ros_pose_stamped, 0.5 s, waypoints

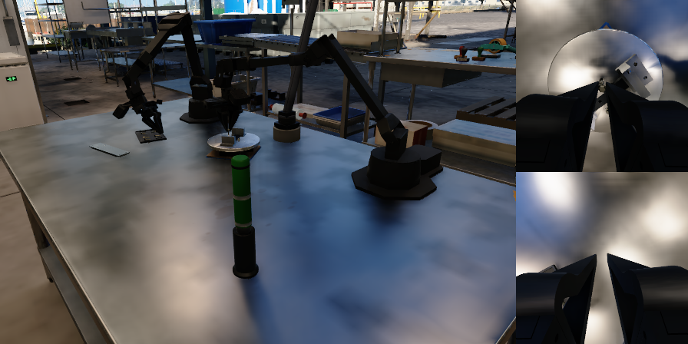R 378 -254 55, -21 42 -88, 65 73 19, 12. L 228 -43 78, 0 -1 -100, -98 20 0, 8. Camera 915 945 438, -58 -71 -40, -77 64 -3
right_pose: {position: {x: 0.3778, y: -0.2540, z: 0.0553}, orientation: {x: -0.325, y: -0.914, z: -0.168, w: 0.173}}
right_gripper: {position: 0.0124}
left_pose: {position: {x: 0.2283, y: -0.0427, z: 0.0782}, orientation: {x: 0.633, y: -0.774, z: 0.003, w: 0.001}}
left_gripper: {position: 0.0084}

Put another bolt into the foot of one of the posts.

right_pose: {position: {x: 0.3603, y: -0.3484, z: 0.0446}, orientation: {x: -0.247, y: -0.964, z: -0.076, w: 0.065}}
left_pose: {position: {x: 0.2283, y: -0.0429, z: 0.0757}, orientation: {x: 0.634, y: -0.774, z: 0.003, w: 0.001}}
left_gripper: {position: 0.0000}
